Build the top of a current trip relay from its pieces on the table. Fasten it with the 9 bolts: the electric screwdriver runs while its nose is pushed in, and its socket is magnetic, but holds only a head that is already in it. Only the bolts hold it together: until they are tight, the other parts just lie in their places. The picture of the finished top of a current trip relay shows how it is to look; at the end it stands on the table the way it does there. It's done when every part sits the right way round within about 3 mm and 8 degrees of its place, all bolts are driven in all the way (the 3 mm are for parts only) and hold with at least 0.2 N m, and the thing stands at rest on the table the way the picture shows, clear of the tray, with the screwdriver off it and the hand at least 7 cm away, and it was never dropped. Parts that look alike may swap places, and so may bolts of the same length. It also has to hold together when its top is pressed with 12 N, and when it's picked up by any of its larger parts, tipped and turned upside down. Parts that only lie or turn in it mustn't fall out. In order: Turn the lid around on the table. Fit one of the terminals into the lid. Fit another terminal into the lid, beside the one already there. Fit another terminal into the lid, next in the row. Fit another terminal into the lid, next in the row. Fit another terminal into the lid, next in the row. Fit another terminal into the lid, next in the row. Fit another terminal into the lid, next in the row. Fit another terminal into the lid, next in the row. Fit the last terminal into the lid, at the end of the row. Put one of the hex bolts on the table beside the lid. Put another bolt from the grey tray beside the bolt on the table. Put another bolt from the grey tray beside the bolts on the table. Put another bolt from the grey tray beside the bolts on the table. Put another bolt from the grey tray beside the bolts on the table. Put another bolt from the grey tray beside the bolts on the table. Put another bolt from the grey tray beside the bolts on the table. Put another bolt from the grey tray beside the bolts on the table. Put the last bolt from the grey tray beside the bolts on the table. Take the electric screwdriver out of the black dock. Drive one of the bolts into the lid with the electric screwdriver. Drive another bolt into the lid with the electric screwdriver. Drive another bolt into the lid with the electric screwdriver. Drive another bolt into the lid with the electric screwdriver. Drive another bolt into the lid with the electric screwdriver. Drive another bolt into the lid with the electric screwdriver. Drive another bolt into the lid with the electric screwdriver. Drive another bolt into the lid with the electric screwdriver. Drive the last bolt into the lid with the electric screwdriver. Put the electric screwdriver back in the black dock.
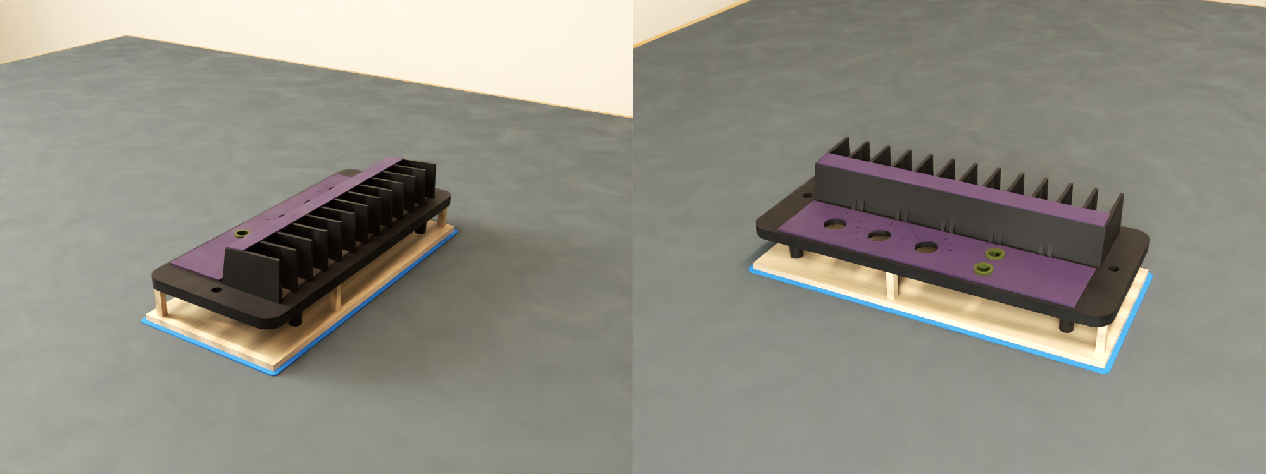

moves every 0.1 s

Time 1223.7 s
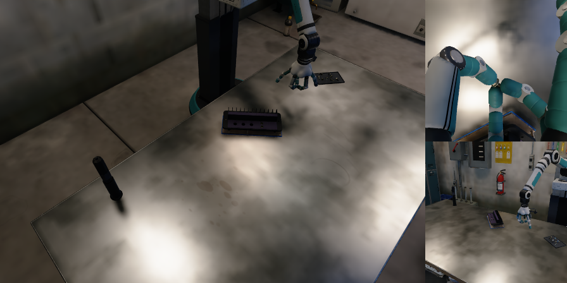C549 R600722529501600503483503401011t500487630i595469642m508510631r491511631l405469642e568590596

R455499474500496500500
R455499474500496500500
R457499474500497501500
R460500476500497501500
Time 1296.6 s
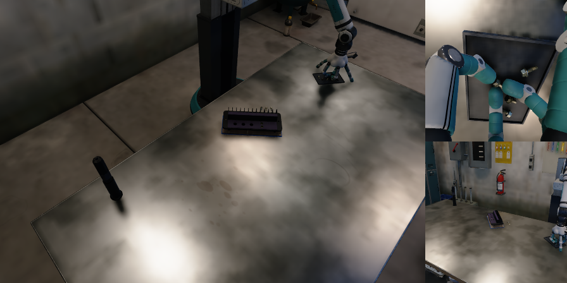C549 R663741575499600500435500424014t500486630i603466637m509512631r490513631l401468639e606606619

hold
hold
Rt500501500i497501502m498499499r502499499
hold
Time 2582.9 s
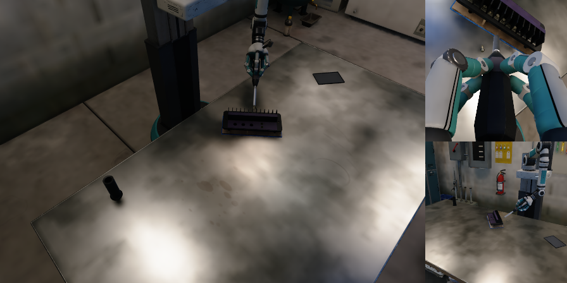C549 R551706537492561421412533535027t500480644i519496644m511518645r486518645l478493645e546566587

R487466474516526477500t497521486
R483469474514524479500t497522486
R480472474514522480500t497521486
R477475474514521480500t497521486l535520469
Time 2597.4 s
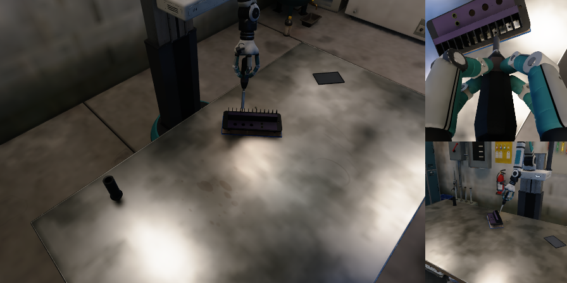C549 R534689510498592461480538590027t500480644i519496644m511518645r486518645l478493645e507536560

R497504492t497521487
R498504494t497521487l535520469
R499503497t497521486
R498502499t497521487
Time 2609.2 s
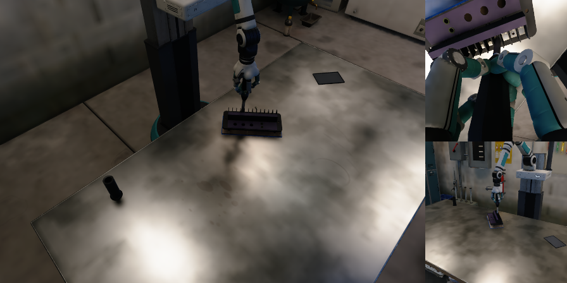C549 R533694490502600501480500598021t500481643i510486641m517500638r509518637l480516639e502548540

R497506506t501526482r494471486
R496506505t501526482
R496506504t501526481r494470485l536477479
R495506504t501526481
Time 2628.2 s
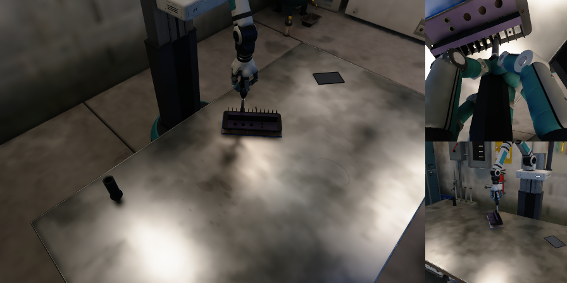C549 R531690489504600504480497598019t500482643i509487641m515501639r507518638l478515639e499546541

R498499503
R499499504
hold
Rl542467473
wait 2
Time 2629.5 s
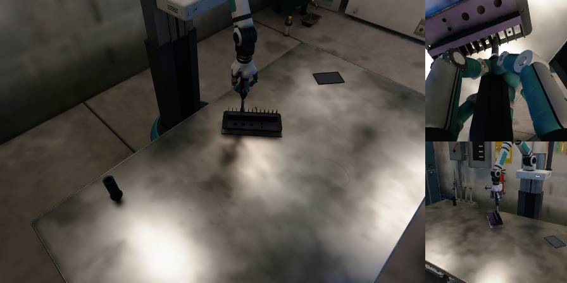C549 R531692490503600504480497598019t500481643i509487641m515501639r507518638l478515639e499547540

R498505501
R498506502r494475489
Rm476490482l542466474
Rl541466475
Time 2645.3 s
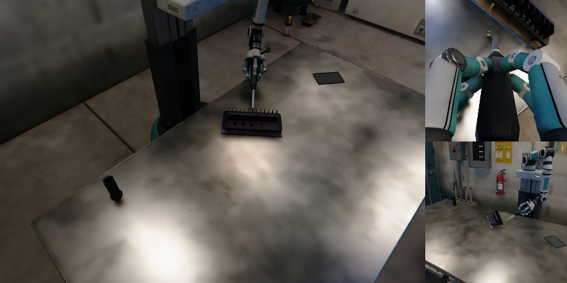C549 R551719544494553415406526523026t500480644i521493645m512517645r487517645l479493645e553584597

R501499501
R501498501
R501498501
R501498501
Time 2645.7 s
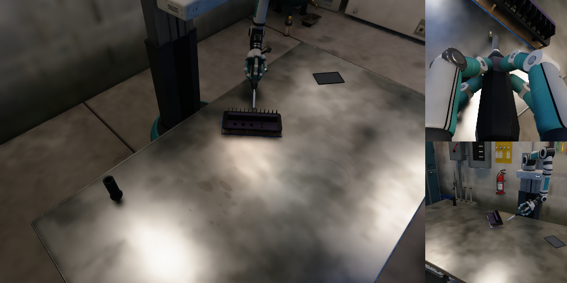C549 R552719544494553415406526523026t500480644i521493645m512517645r487517645l479493645e553584597

R500498502
R500498502
R500499501
R501499500
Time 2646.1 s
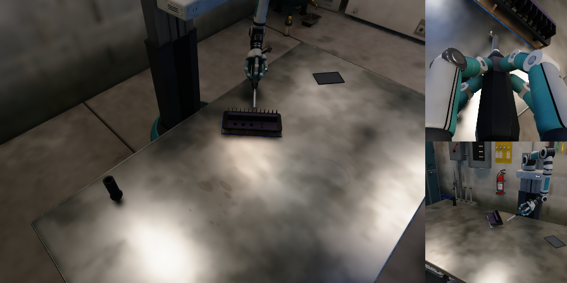C549 R552719545494553415406526523026t500480644i521493645m512517645r487517645l479493645e553584598

hold
R500498501m474472471
R500498501
hold
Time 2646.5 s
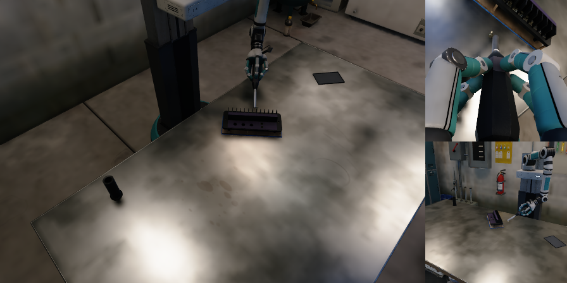C549 R553719545494553415406526523026t500480644i521493645m512517645r487517645l479493645e553584598

R498498501
R497496501
R496493501
R496490500
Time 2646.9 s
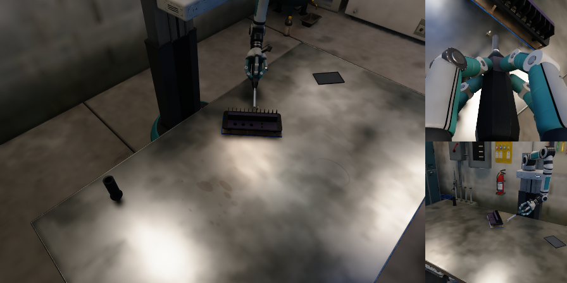C549 R552718545494553415406526523026t500480644i521493645m512517645r487517645l479493645e553583598

R498489500
R499492500
hold
Ri461511466
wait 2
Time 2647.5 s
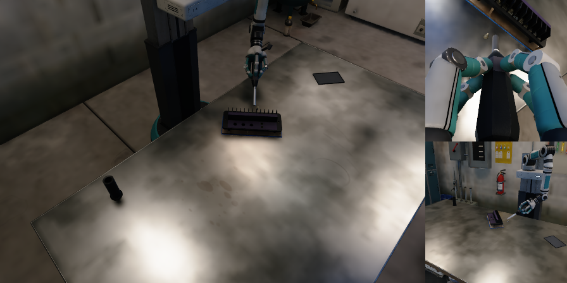C549 R552715545494553415406526523026t500480644i521493645m512517645r487517645l479493645e552581598

R499498501r530473468
R502498504
R506499507501500500500
R508499510l539506468
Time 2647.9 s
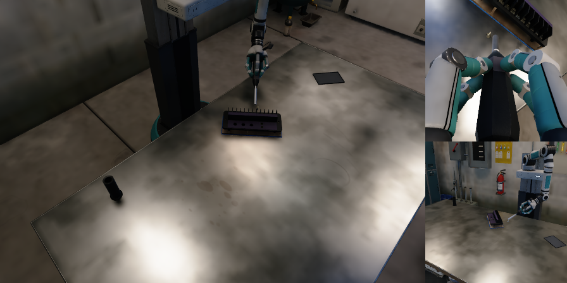C549 R554716547494553416406525523026t500480644i521493645m512517645r487518645l479493645e552581600

R509499512501501500500
R508498512
R506497510501500500500
R503497506
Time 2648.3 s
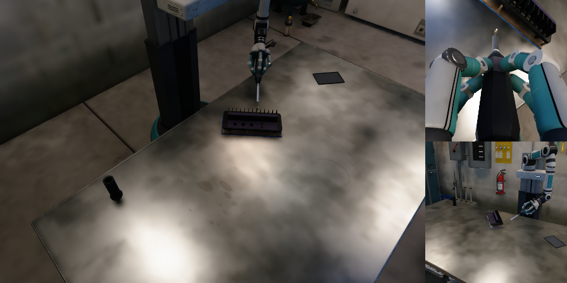C549 R557715552493554416406525524026t500480644i521494645m512517645r487518645l479493645e552580603

hold
hold
Rl539506469
hold
hold
hold
hold
hold
hold
hold
hold
hold
Ri460510466
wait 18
Rm474472472
hold
hold
hold
hold
hold
hold
R499500501
R501507502495501500500i460511465
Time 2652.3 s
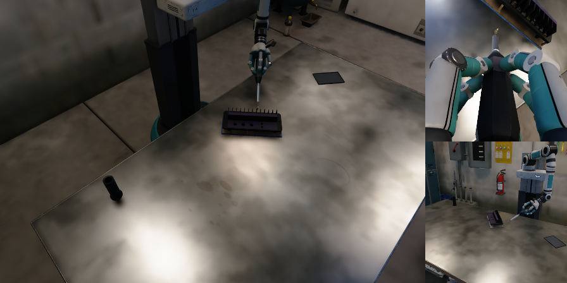C549 R557715552493554416406525524026t500480644i521493645m512517645r487518645l479493645e552580604

R503516504490503501500
R505525504485504502500
R506529503482504502500
R503523499486502501500
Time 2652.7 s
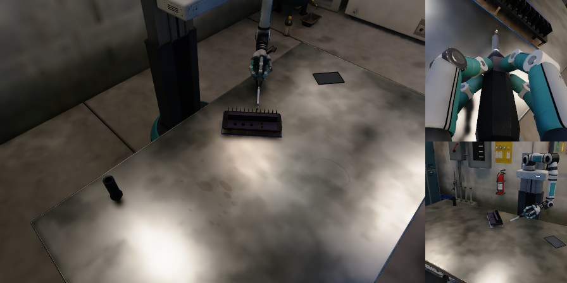C549 R559725553487536408407528524026t500480644i521494645m512517645r487518645l479493645e555601609

R500512494492501500500
R498503490
R496500488
R497498489
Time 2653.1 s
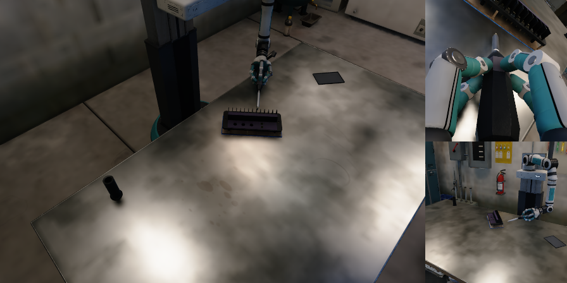C549 R559728549486530405407529523026t500480644i521494645m512517645r487518645l479493645e555609607

R498498489
R498498489
R498498489i460510465m473472472
R498497489
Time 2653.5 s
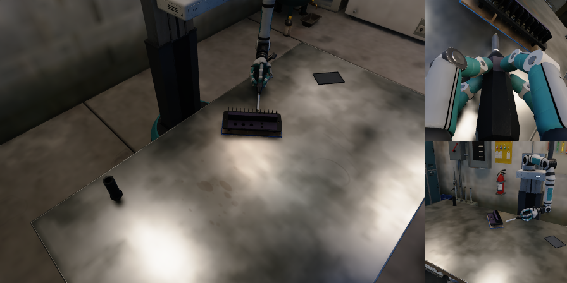C549 R559728545487530406407529522026t500480644i521494645m512517645r487518645l479493645e556608603

R497498489
R497498489
R496499489
R497498490t501525483
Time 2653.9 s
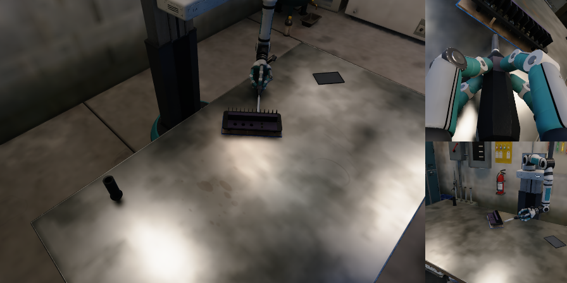C549 R558728540487530406407529523026t500480644i521494645m512517645r487518645l479493645e556608599

R498498492m473472471
R498498495
R498498497
R498495501502500500500
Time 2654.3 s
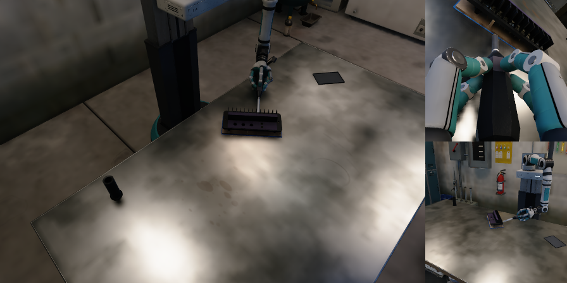C549 R558728537487530406407529523026t500480644i521494645m512517645r487518645l479493645e556608596

R499492504504500500500
R499484504509500499500
R499477502515500498500
R499476500516500497500
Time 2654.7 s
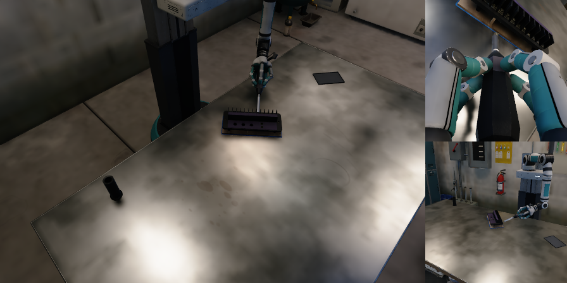C549 R558724539487539409407528525026t500480644i521494645m512517645r487518645l479493645e555595595

R498481499514500497500
R498488500508500499500
hold
hold
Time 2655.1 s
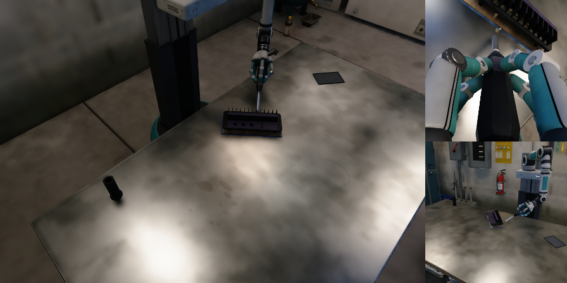C549 R558718539488554417408525529026t500480644i521494645m512517645r488518645l479493645e553583592

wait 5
Rt501525483
Rt501525483
Rt501525483
Rt501525483
Rt501525483
Rt501525483
Rt501525483
Rt501525483
Rt501525483
Rt501525483l540505469
Rt501525483
Rt501525483
Rt501525483
Rt501525483
Rt501525483
Rt501525483
Rt501525483
Rt501525483
Rt501525483
Rt501525483
Rt501525483
Rt501525483
Rt501525483
Rt501525483l539506469
Rt501525483
Rt501525483
Rt501525483
Rt501525483
Rt501525483r529472468
Rt501525483i460509464
Rt501525483
Rt501525483
Rt501525483i460509465
Rt501525483
Rt501525483
Rt501525483
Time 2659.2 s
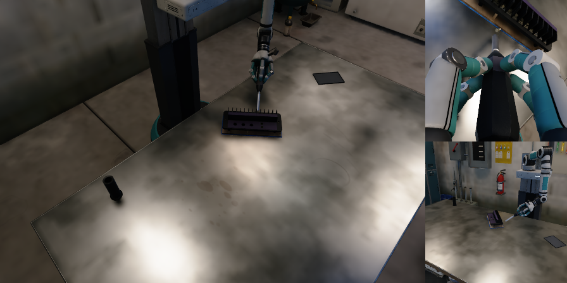C549 R558718539488554417408525529026t500480644i520493645m512517645r487517645l479493645e553583592

R500498499t501525483
R501497496t501525483
R501496492t501525483
R502495489t501525483
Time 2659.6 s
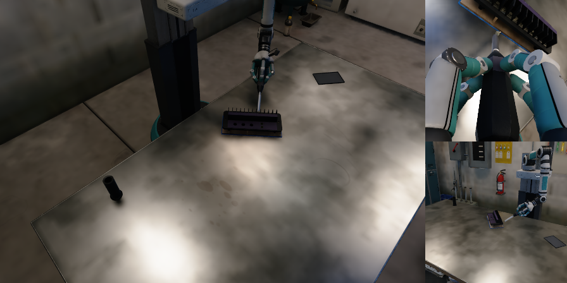C549 R559717536488554417408525529026t500480644i520493645m512517645r487517645l479493645e553583590

R503494487t501525483
R503493487t501525483
R502495489t501525483
R501498490t501525483
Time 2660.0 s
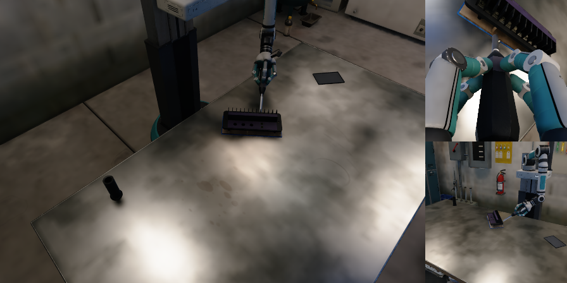C549 R560716531488554417408525530026t500479644i520493645m512517645r487517645l479493645e552581586

R501501492t501525483
R499504495t501525483
R498505498t501525483
R497504500t501525483
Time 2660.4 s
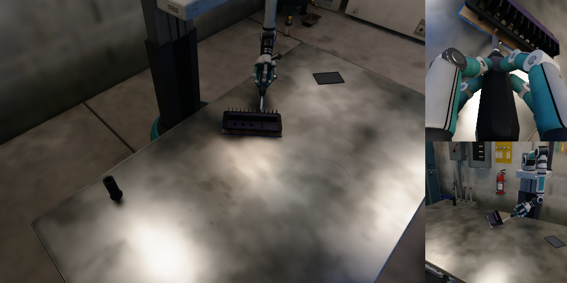C549 R560718529488554417408525529026t500479644i520493645m512517645r487517645l479493645e552583584

R497502501t501525483
R497501502t501525483
R497500502t501525483
R496499503t501525483
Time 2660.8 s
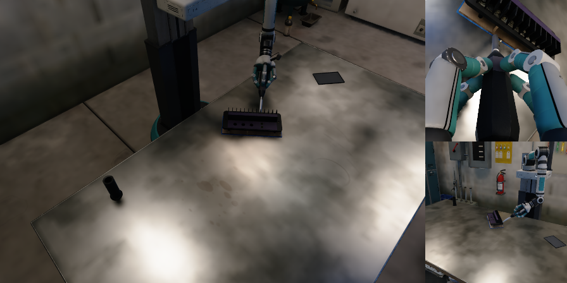C549 R560719530488554417408525529026t500479644i520493645m512517645r487517645l479493645e552584584

R496498503t501525483
R497498504t501525483
R497498503t501525483
R496499503t501525483
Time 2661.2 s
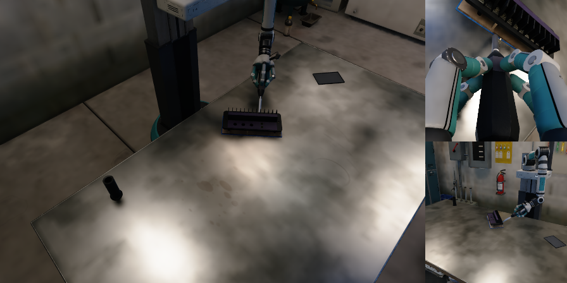C549 R559719531488554417408525529026t500479644i520493645m512517645r487517645l479493645e552584585

R496498502t501525483
R497498502t501525483
R497498502t501525483
Rt501525483
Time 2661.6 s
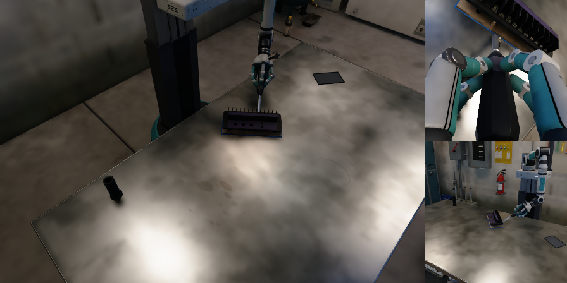C549 R558719532488554417408525529026t500479644i520493645m512517645r487517645l479493645e552584586

R497498501t501525483
R497498501t501525483
R496498501t501525483
R497498501t501525483
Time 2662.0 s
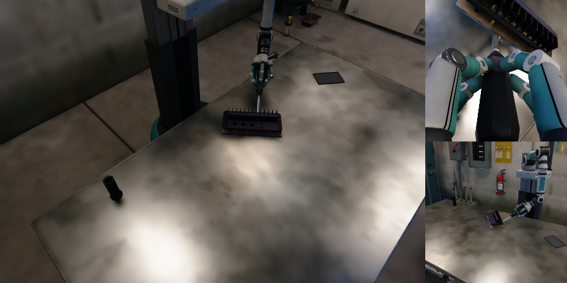C549 R557719532488554417408525529026t500479644i520493645m512517645r487517645l479493645e552584586

Rt501525483
R500498501t501525483
R501496500t501525483
R501493500t501525483
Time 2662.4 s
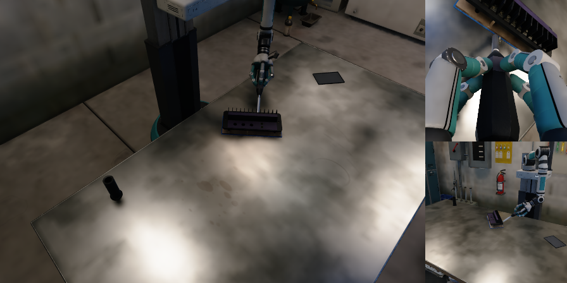C549 R557718532488554417408525529026t500479644i520493645m512517645r487517645l479493645e552583586

R500490499t501525483
R500490500t501525483
R500492500t501525483
Rt501525483
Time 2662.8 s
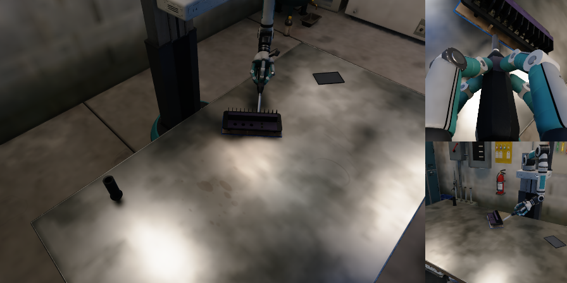C549 R558715532488554417408525529026t500479644i520493645m512517645r487517645l479493645e551581586

Rt501525483
Rt501525483
Rt501525483
Rt501525483
Rt501525483
R496499504t501525483
R494499509501499500500t501525483
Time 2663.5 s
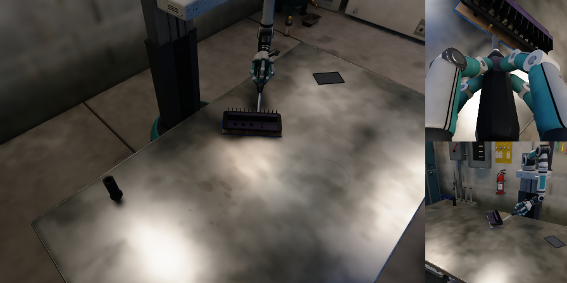C549 R557715533488554417408525529026t500479644i520493645m512517645r487517645l479493645e551580586

R492500513501498500500t501525483
R491500514500498500500t501525483
R491501513500498500500t501525483
R492501511500498500500t501525483
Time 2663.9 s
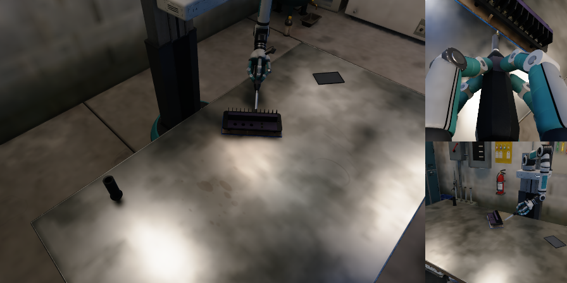C549 R554716539491554417407525526026t500479644i520493645m512517645r487517645l479493645e552580591

R495500507t501525483
Rt501525483
Rt501525483
Rt501525483
Rt501525483
Rt501525483
Rt501525483
Rt501525483
Rt501525483
Rt501525483
Rt501525483
Rt501525483
Rt501525483
Rt501525483
Rt501525483
Rt501525483
Rt501525483
Rt501525483
Rt501525483
Rt501525483
Rt501525483
Rt501525483
Rt501525483
Rt501525483
Rt501525483
Rt501525483
Rt501525483
Rt501525483l540505468
Rt501525483
Rt501525483
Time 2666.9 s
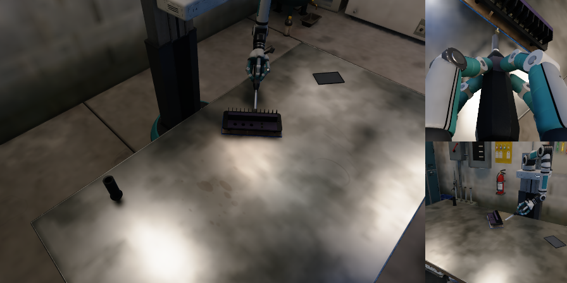C549 R553716540491554417407524526026t500479644i521493645m512517645r487517645l479493645e552581592

Rt501525483
Rt501525483
Rt501525483
Rt501525483
Rt501525483
Rt501525483
Rt501525483
Rt501525483
Rt501525483
Rt501525483
Rt501525483
Rt501525483
Rt501525483
Rt501525483
R496498498500498500500t501525483
R491498495500496500500t501525483
R488498492500494500500t501525483
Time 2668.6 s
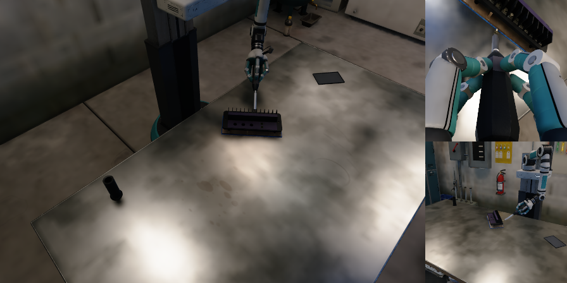C549 R552716539493555416406524523026t500479644i521493645m512517645r487517645l479493645e552580591

R489499492500494500500t501525483
R491500493500496500500t501525483
R495501496t501525483
R498500498t501525483
